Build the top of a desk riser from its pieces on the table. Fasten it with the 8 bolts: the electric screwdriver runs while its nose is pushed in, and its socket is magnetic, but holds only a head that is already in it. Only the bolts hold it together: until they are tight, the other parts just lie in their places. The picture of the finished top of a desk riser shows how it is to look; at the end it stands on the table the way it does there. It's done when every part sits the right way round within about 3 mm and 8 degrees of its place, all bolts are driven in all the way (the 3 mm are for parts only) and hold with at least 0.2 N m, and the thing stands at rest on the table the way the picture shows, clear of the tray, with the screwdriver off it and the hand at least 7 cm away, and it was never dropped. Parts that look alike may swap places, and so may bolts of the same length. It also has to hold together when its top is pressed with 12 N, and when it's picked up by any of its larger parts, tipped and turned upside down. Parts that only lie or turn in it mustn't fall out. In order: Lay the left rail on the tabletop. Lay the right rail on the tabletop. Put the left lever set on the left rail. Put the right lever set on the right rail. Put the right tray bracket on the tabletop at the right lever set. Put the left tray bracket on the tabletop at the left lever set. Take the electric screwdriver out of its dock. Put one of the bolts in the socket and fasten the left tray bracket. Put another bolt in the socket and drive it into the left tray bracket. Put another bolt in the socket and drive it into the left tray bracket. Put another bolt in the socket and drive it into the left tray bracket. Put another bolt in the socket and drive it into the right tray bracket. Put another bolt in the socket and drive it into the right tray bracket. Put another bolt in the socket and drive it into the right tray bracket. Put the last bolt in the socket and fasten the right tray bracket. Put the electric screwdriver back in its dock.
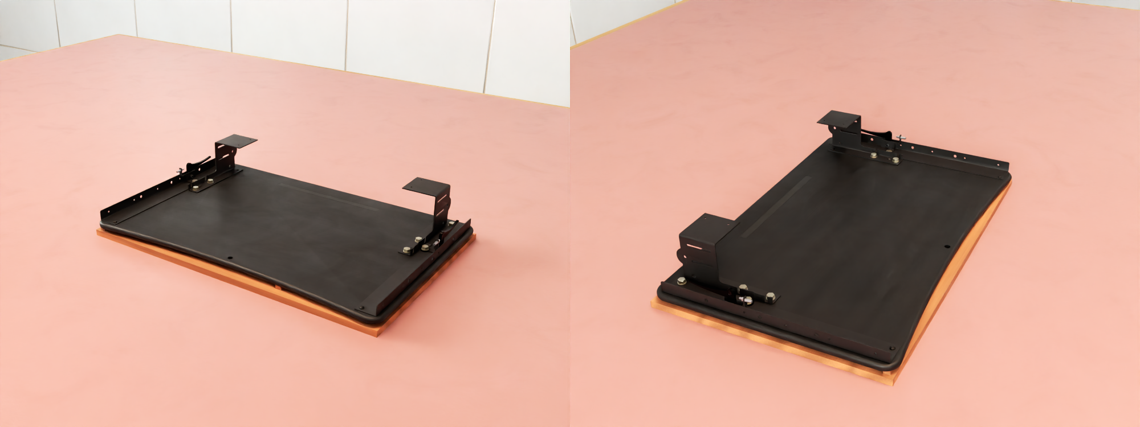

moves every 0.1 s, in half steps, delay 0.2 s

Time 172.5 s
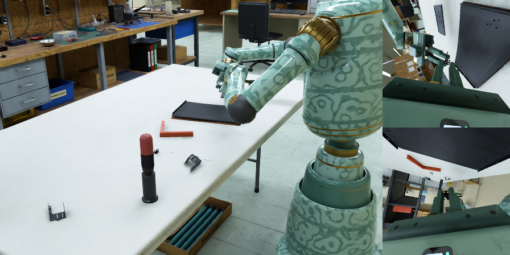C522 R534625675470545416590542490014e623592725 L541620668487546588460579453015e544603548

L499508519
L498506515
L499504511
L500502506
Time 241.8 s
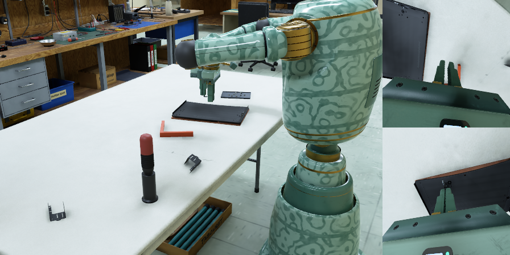C522 R515642700499600501595501468002e585567712 L523625632499600500471499404009e502563563

B523534500
B522532500
B521530500
B518527500
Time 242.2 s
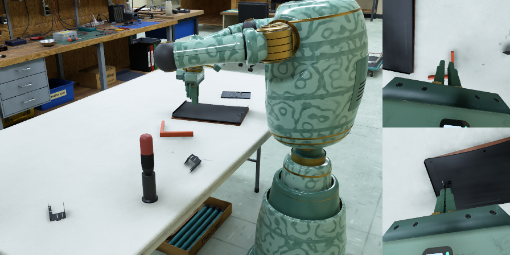C522 R499642692499600501595501468002e569567705 L507625625499600500472500404009e486563556

B516524500
L502498499 B514521500
B512517500
B509513500
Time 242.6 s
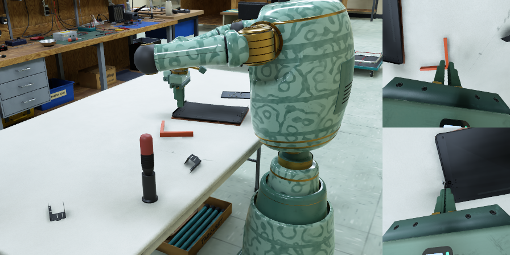C522 R486642686499600501595501468002e556567699 L494625619499600500472500404009e473563550

B505508500
hold
hold
hold
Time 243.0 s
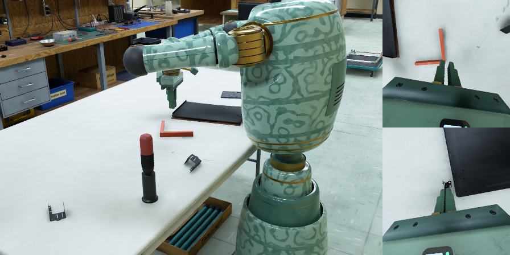C522 R480642684499600501595501468002e550567696 L487625616499600500472500404009e467563547

hold
hold
hold
hold
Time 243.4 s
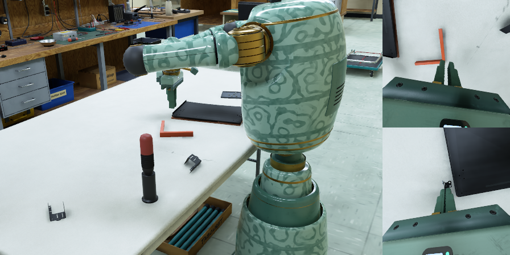C522 R480642684499600501595501468002e550567696 L487625616499600500471499404009e467563547

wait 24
R502500499
R510500497
R519504493
R525508491
